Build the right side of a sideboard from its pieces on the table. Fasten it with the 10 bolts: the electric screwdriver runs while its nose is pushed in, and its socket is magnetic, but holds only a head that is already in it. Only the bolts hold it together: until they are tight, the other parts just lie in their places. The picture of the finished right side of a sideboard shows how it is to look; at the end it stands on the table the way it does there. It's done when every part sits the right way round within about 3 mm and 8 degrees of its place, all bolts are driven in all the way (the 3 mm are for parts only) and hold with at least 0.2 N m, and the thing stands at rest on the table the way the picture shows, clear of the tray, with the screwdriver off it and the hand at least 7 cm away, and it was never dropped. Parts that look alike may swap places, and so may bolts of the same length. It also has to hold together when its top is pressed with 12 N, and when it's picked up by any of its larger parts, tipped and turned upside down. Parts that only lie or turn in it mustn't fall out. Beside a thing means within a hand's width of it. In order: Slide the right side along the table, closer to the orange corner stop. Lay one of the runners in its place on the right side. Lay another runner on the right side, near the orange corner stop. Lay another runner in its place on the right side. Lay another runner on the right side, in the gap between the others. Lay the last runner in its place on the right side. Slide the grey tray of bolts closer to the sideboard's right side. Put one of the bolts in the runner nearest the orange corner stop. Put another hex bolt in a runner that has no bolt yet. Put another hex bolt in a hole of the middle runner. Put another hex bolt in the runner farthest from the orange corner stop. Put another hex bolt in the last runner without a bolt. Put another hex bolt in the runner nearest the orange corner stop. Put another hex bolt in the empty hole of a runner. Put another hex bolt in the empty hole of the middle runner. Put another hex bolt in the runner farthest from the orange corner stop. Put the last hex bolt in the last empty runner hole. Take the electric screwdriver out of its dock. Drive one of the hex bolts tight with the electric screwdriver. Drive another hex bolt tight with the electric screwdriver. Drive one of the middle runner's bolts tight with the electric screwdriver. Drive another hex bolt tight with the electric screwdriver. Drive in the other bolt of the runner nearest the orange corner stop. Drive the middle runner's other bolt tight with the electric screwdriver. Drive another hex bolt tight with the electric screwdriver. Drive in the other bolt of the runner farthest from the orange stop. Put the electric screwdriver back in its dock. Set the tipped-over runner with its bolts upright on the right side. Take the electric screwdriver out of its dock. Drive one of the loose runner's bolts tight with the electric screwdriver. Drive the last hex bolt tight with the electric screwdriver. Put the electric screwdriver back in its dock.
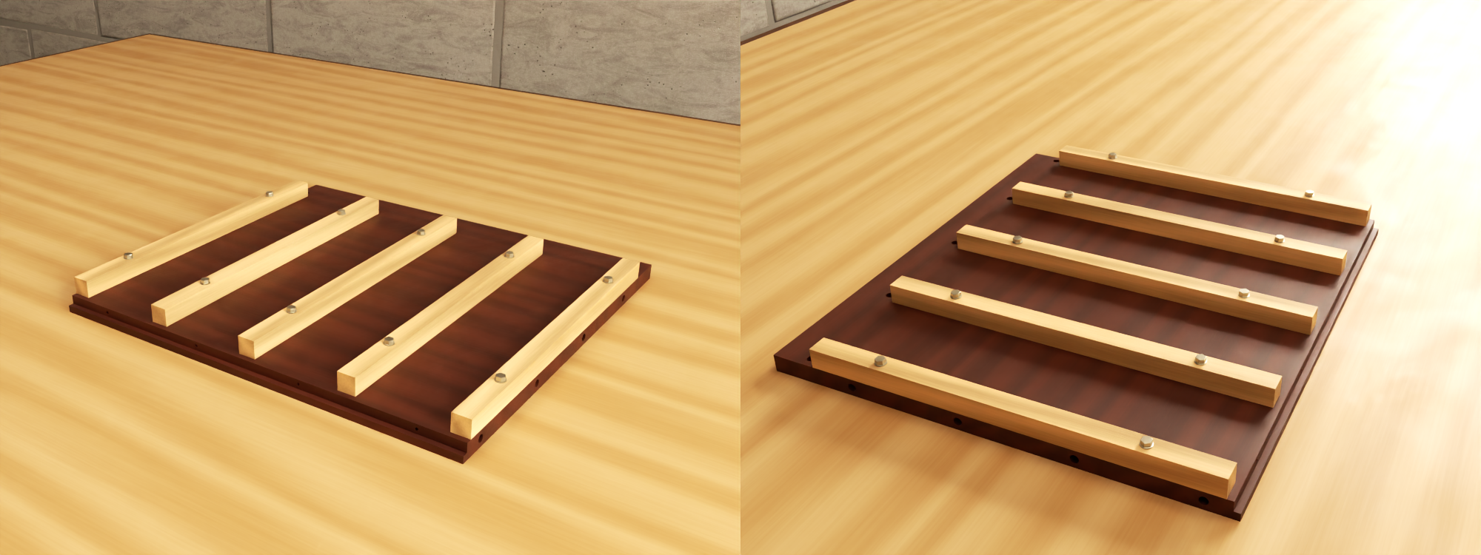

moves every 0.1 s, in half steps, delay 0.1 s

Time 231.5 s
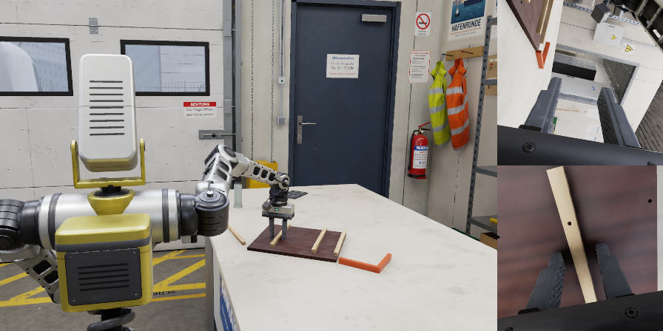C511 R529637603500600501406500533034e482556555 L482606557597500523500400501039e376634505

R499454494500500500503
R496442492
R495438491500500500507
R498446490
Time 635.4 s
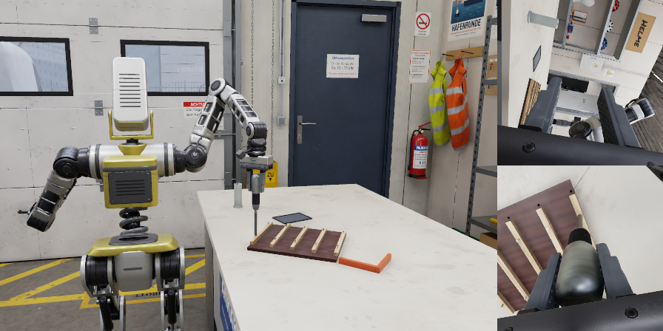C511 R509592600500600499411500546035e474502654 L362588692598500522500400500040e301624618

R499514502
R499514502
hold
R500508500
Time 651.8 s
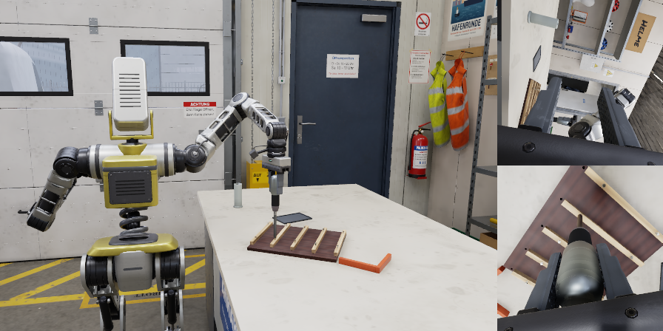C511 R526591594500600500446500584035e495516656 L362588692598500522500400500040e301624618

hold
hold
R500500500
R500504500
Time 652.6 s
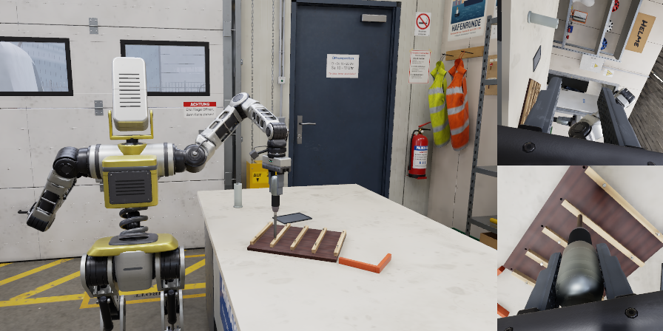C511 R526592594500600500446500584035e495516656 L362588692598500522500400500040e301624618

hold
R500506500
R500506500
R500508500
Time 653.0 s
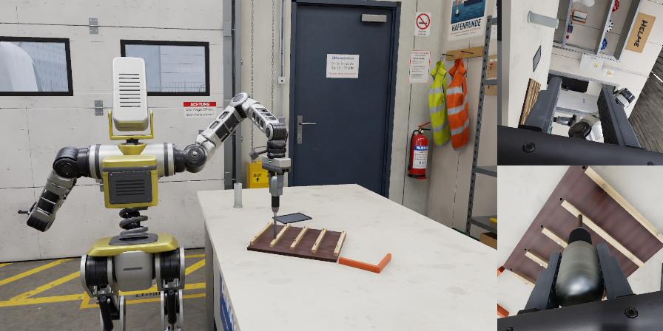C511 R526592594500600500446500584035e495516656 L362588692598500522500400500040e301624618

hold
hold
hold
hold
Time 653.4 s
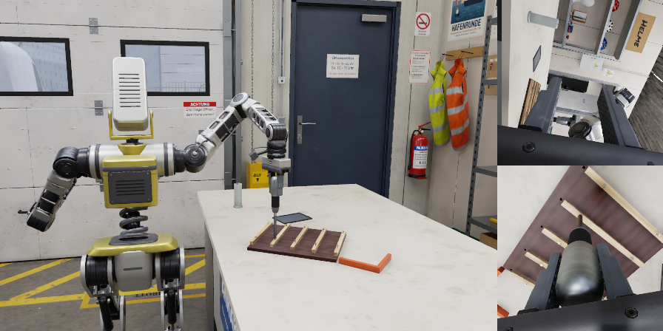C511 R526592594500600500446500584035e495516656 L362588692598500522500400500040e301624618

hold
hold
hold
R500508500e522536520
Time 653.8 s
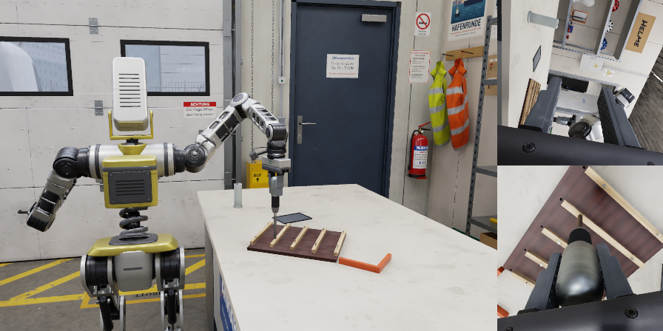C511 R526592594500600500446500584035e495516656 L362588692598500522500400500040e301624618

hold
hold
hold
R500508500
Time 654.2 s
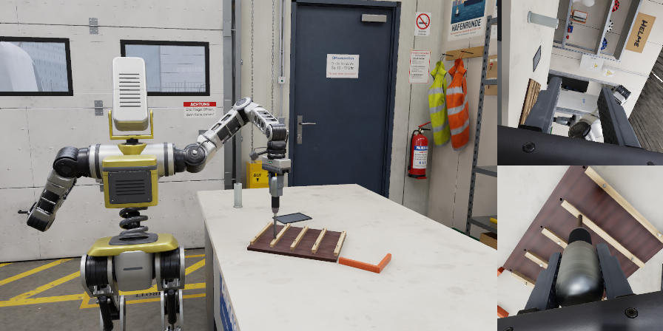C511 R526593594500600500446500584035e498521659 L362588692598500522500400500040e301624618

hold
hold
hold
hold
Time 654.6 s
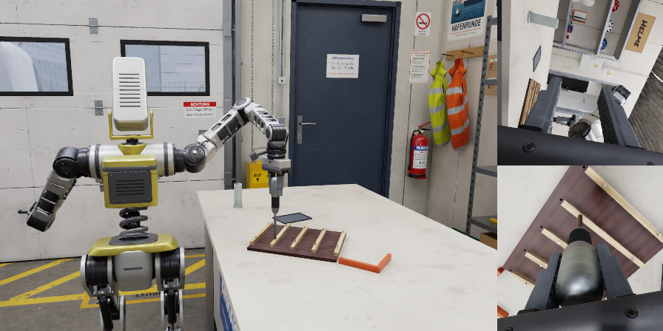C511 R526593594500600500446500584035e498521659 L362588692598500522500400500040e301624618

hold
hold
hold
hold
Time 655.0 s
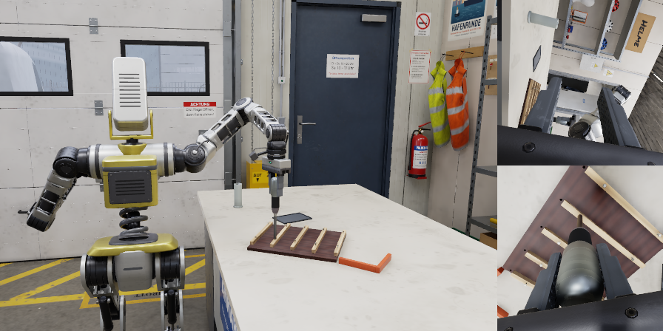C511 R526593594500600500446500584035e498521659 L362588692598500522500400500040e301624618

hold
R500508500
hold
hold
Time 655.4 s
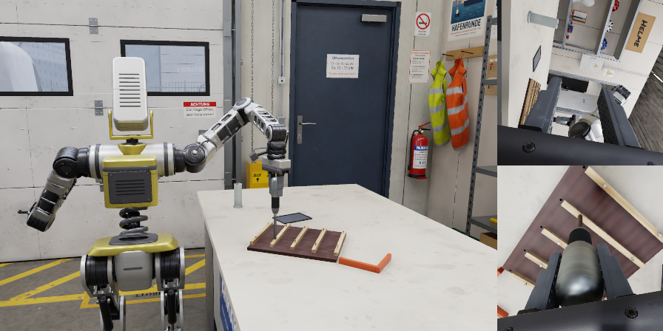C511 R526593594500600500446500584035e498521658 L362588692598500522500400500040e301624618

hold
hold
hold
hold
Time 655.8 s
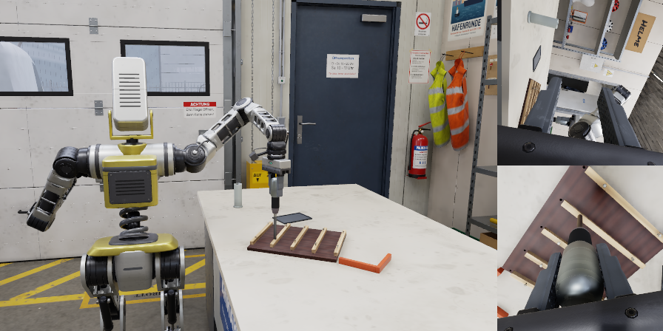C511 R526593594500600500446500584035e498521658 L362588692598500522500400500040e301624618

R499508502
hold
R502506501
hold
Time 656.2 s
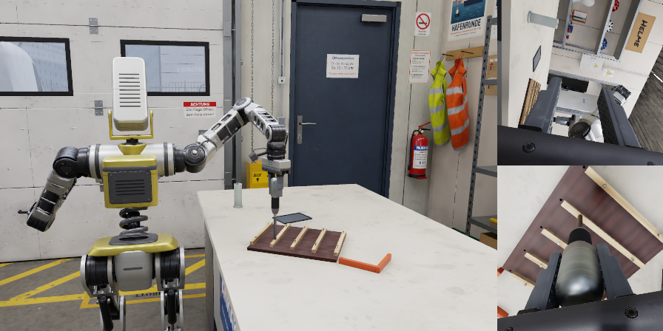C511 R526593594500600500446501584035e498521659 L362588692598500522500400500040e301624618

hold
R500508500
hold
hold
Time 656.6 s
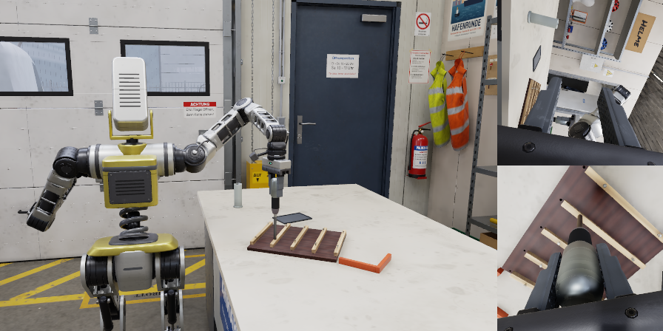C511 R526594594500600500446500584035e498521658 L362588692598500522500400500040e301624618

hold
R499508502
hold
hold
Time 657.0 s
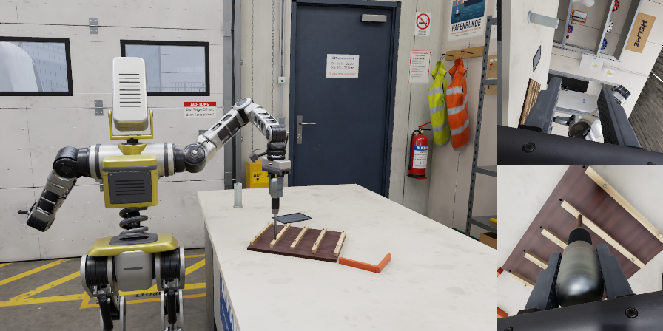C511 R526594594500600500446500584035e498521658 L362588692598500522500400500040e301624618

R502508501
hold
hold
R500508500
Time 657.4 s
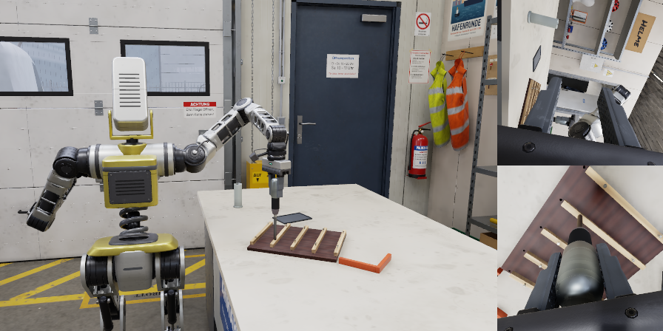C511 R526594594500600500445500584035e499521659 L362588692598500522500400500040e301624618

hold
hold
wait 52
R499504502
R499498502500498500500
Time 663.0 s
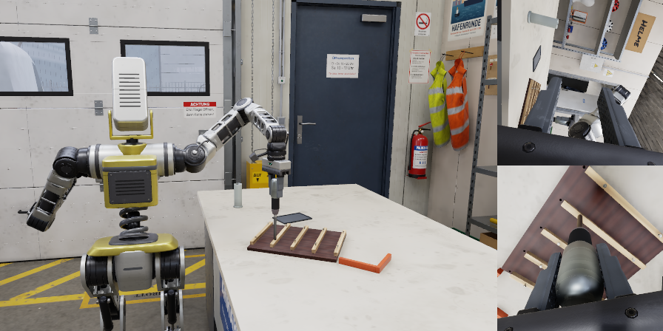C511 R526594594500600500446500584035e499521658 L362588692598500522500400500040e301624618

R500496500500496500500
R500494500500492500500
R499476502
R499452502500498500500
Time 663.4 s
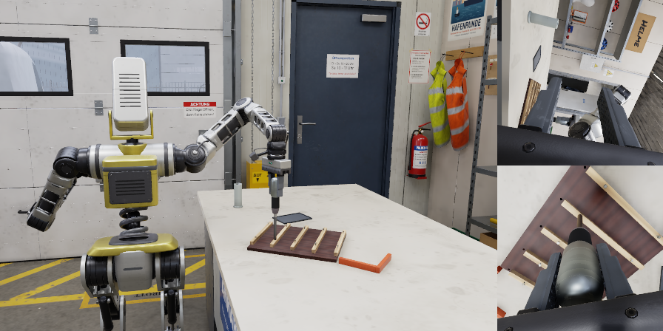C511 R526593594500600500444500583035e498521659 L362588692598500522500400500040e301624618

R504458501500502500500
R508484499500508500500
R518498497500516500500
R527498496500522500500
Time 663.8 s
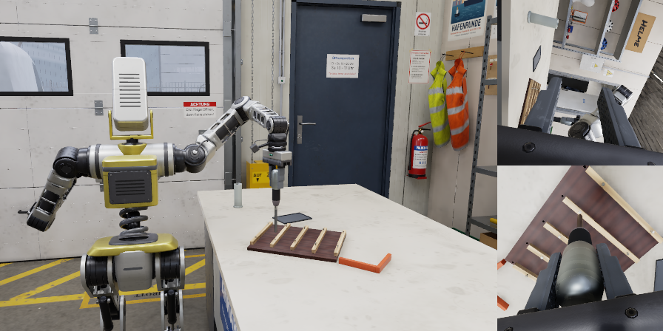C511 R527586594500600500445500583035e497520659 L362588692598500522500400500040e301624618

R532498495500530500500
R537498496500534500500
R541498497500536500500
R541498494500536500500
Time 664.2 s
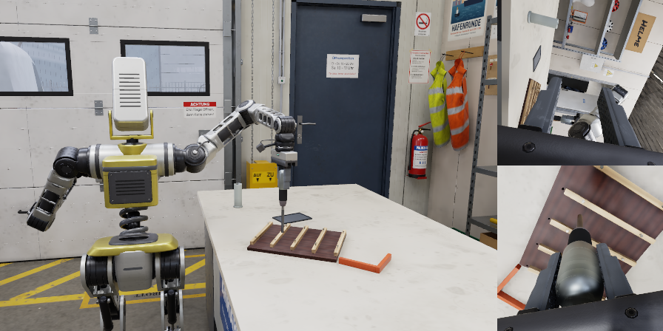C511 R534586593500600500464500593035e501524658 L362588692598500522500400500040e301624618

R537498496500532500500
R531498497500528500500
R523498498501522498500
R514498499501514498500
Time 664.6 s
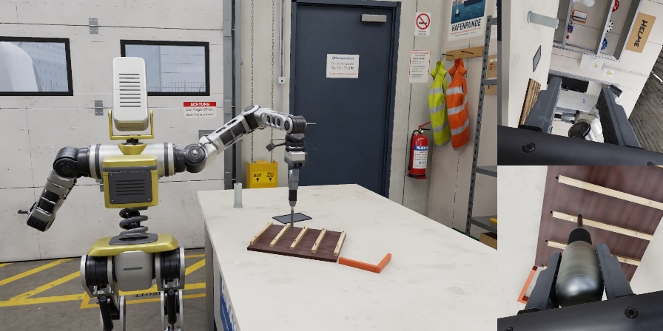C511 R542586593499600500489500599035e506528655 L362588692598500522500400500040e301624618

R507498498498506499500
hold
R500498500500500500500
hold
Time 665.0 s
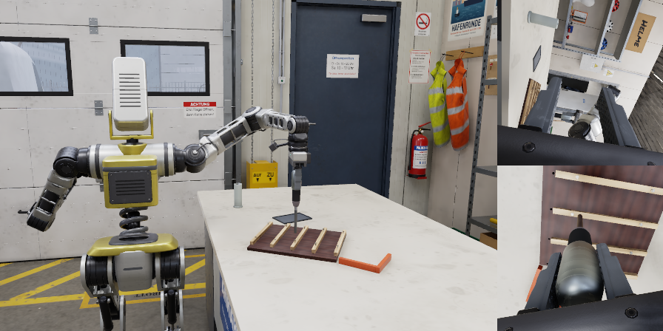C511 R544586592500600500495500600035e507529654 L362588692598500522500400500040e301624618

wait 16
R500500497
R499502494
R499504492
R499504492
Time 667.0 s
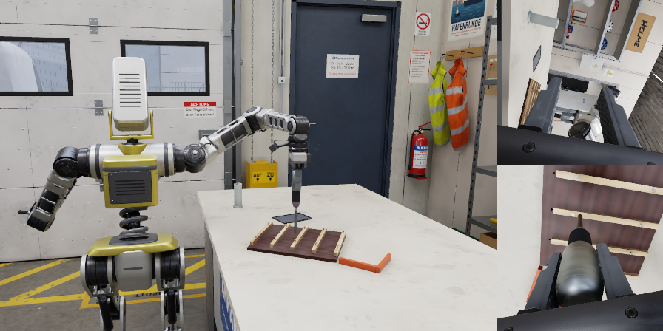C511 R544587591500600500495500600035e508530654 L362588692598500522500400500040e301624618

R499506492
R498506490
R496506492
R498506493
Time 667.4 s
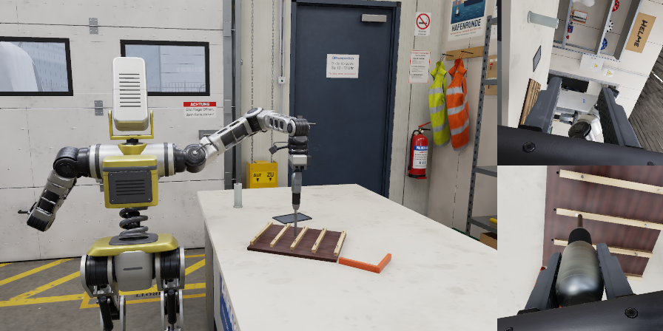C511 R544588589500600500495500600035e509530653 L362588692598500522500400500040e301624618

R499504492
R499504494
R498504499
R500504500
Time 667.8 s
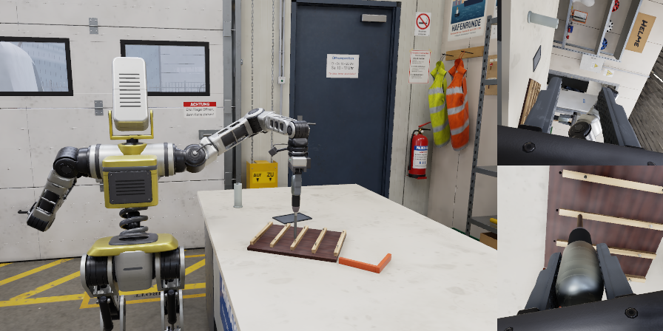C511 R544590588500600500495500600035e510531652 L362588692598500522500400500040e301624618

R500502500
R499502502
R499502502
R500502500
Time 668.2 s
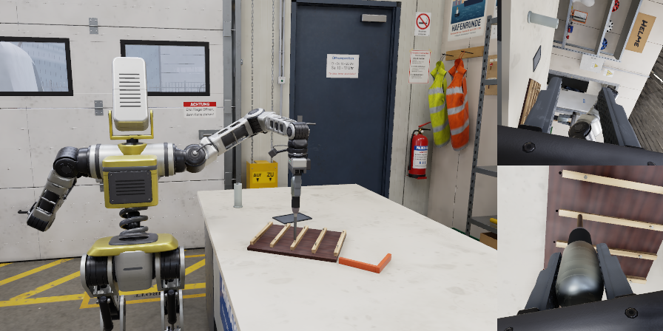C511 R544591588500600500495500600035e510531652 L362588692598500522500400500040e301624618

R500502500
R500504500
hold
R500498500
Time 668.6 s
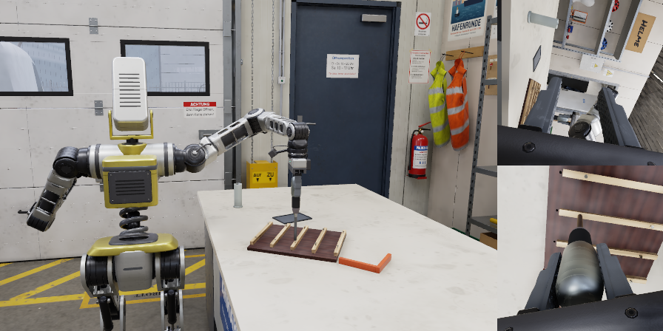C511 R544591588500600499495501600035e510531652 L362588692598500522500400500040e301624618

hold
hold
hold
hold
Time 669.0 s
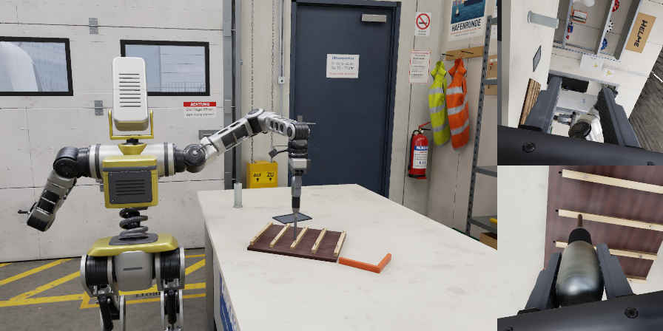C511 R544591588500600500495500600035e510531652 L362588692598500522500400500040e301624618

hold
hold
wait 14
R499500502
R499504502
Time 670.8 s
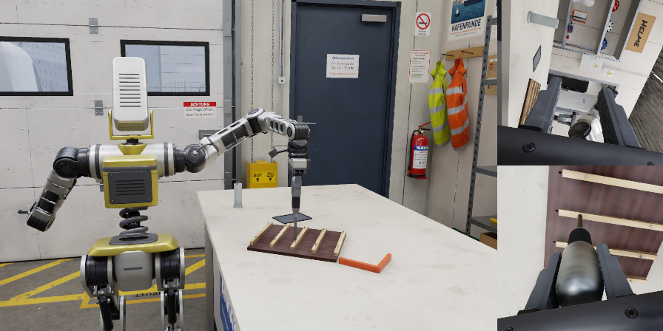C511 R544591588500600500495500600035e510531652 L362588692598500522500400500040e301624618

R500508500
R500508500
R500508500
R500508500
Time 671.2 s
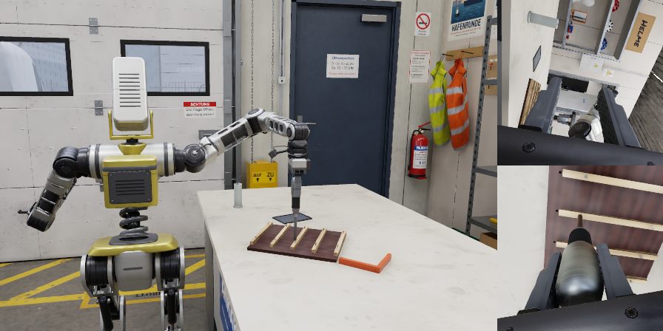C511 R544591588500600499495501600035e510531652 L362588692598500522500400500040e301624618

R500510500
hold
R499510502
R500510500
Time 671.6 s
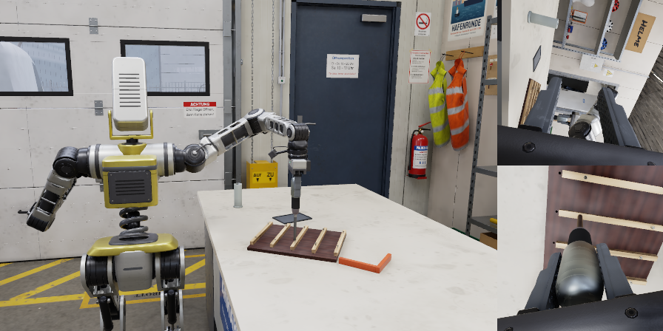C511 R544592588500600499495501600035e510531652 L362588692598500522500400500040e301624618

R500508500
R500510500
hold
R500510500
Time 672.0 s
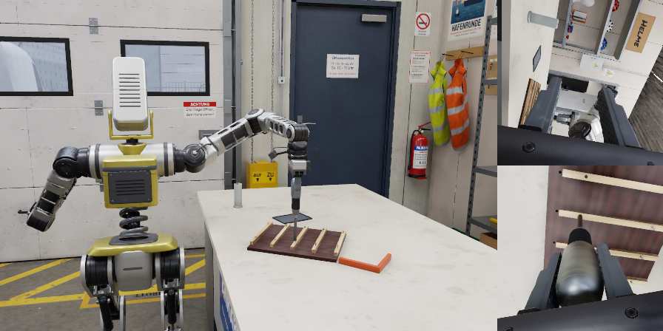C511 R544592588500600499495501600035e510532652 L362588692598500522500400500040e301624618

hold
hold
hold
R500510500e509522505
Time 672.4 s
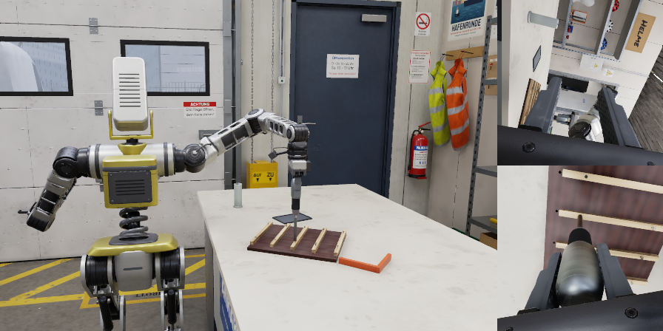C511 R544593588500600499495501600035e510532652 L362588692598500522500400500040e301624618

hold
hold
R500510500
R500512500
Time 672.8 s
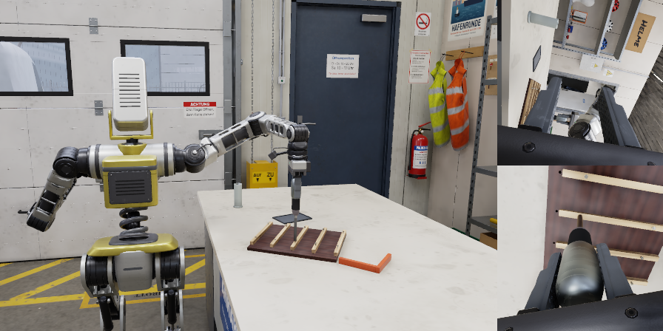C511 R544593588500600499495501600035e511534652 L362588692598500522500400500040e301624618

hold
hold
R500512500
hold
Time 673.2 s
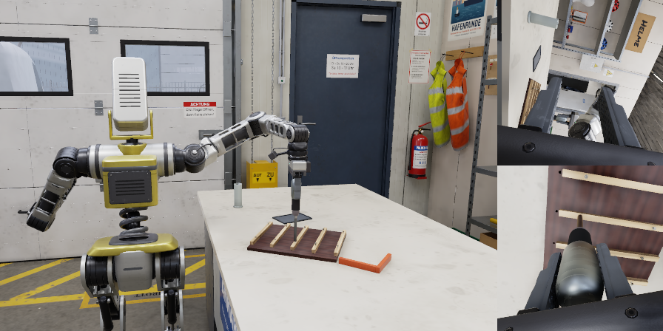C511 R544593588500600500495501600035e511534652 L362588692598500522500400500040e301624618

hold
R500512500
hold
R500514500
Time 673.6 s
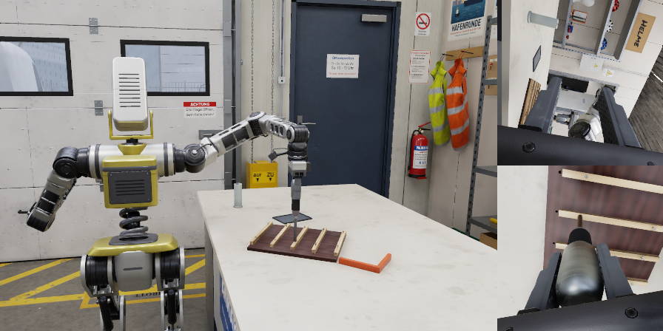C511 R544593588500600500495501600035e511534652 L362588692598500522500400500040e301624618

hold
hold
hold
hold
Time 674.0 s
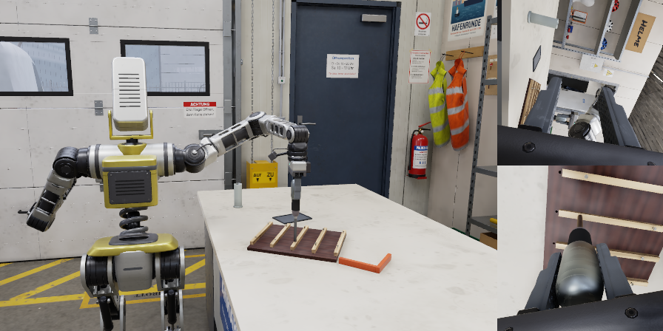C511 R544593588500600500495501600035e511534652 L362588692598500522500400500040e301624618

hold
hold
hold
hold
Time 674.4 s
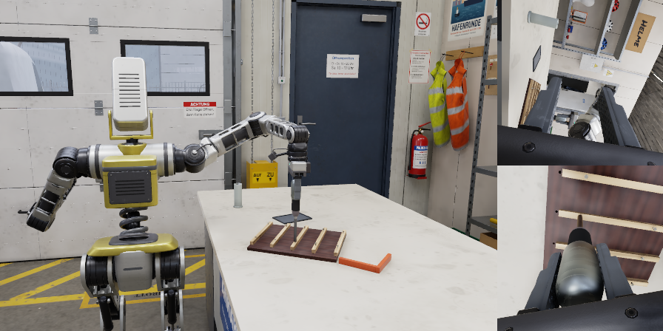C511 R544594588500600500495501600035e511534652 L362588692598500522500400500040e301624618

hold
R500512500
hold
R500512500
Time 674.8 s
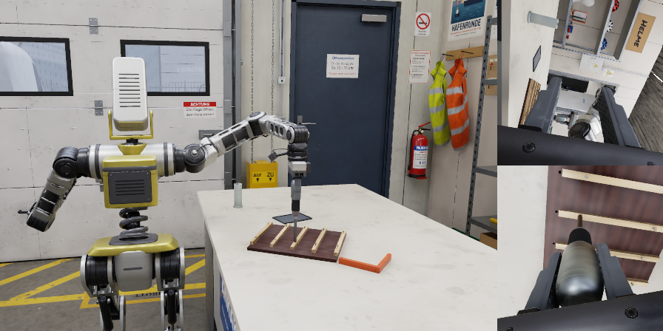C511 R544594588500600500495500600035e511534652 L362588692598500522500400500040e301624618

R500514500
hold
hold
hold
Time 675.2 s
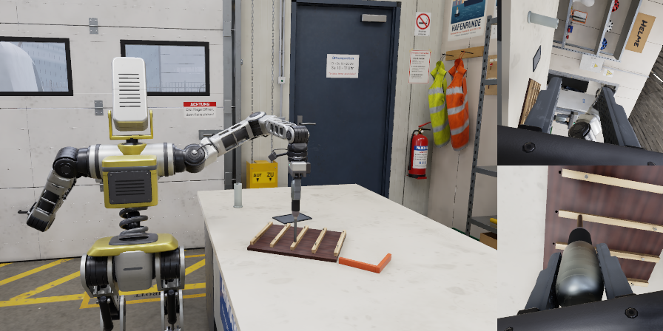C511 R544594588500600500495501600035e511534652 L361588692598500522500400500040e301624618

hold
hold
hold
hold
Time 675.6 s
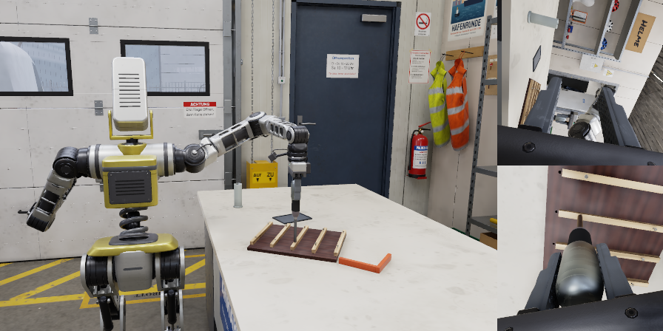C511 R544594588500600500495500600035e511534652 L362588692598500522500400500040e301624618

hold
hold
hold
hold
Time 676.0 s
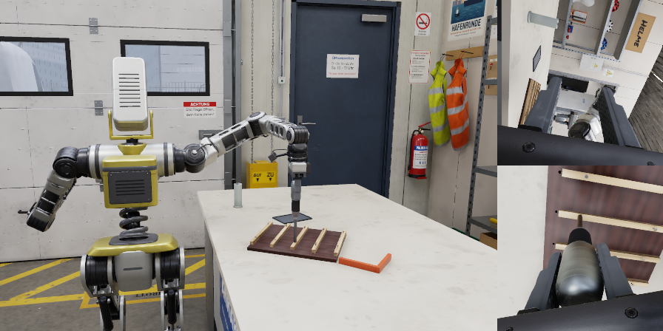C511 R544594588500600499494501600035e511535652 L362588692598500522500400500040e301624618

hold
hold
hold
R500512500
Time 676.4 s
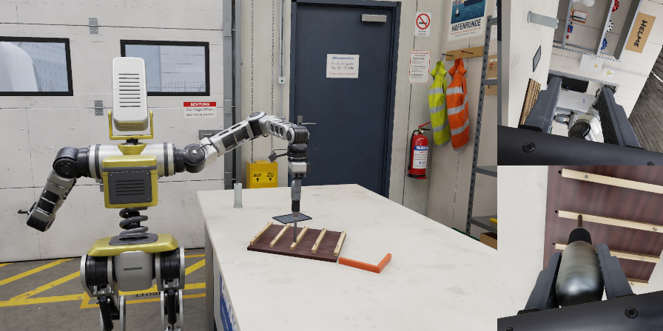C511 R544594588500600500495501600035e511535652 L362588692598500522500400500040e301624618

hold
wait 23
R499508502
R499502502
R502500501502496501500
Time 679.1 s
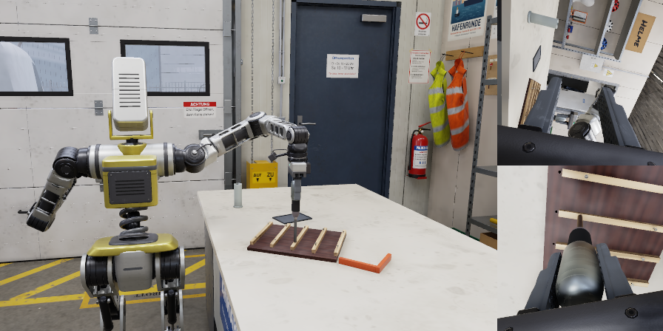C511 R544594588500600499495501600035e511534653 L362588692598500522500400500040e301624618

R502498501502492501500
R499478502502494501500
R497456500
R498450499
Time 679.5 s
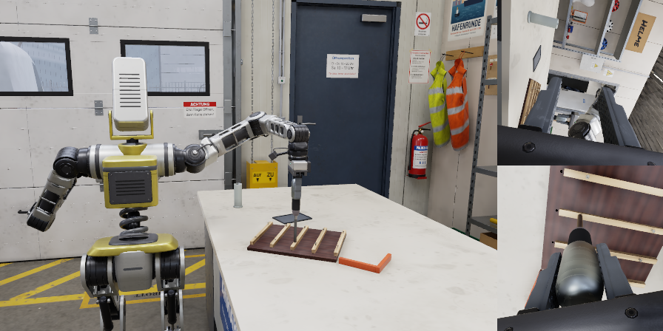C511 R544592588500600500491500600035e511534652 L362588692598500522500400500040e301624618

R500462500
R502464501
R503458500
R500462500
